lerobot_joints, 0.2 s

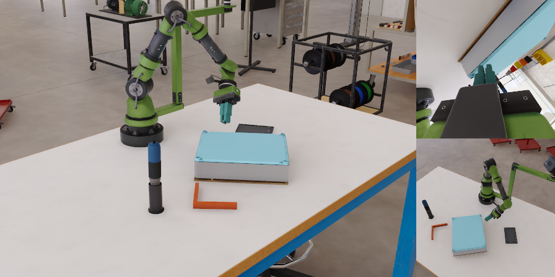R joints -32 23 28 122 -80 85 -24, 286 172 114, 45 -55 -71, 89 20 41, 6. Camera 1523 -1155 803, -65 65 -39, 71 71 0
{"j1.pos": -32.2, "j2.pos": 22.7, "j3.pos": 28.3, "j4.pos": 121.9, "j5.pos": -80.3, "j6.pos": 85.4, "j7.pos": -23.5, "grip.pos": 7}

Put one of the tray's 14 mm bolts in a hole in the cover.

{"j1.pos": -31.5, "j2.pos": 21.1, "j3.pos": 28.1, "j4.pos": 126.0, "j5.pos": -81.9, "j6.pos": 85.2, "j7.pos": -38.5, "grip.pos": 6}
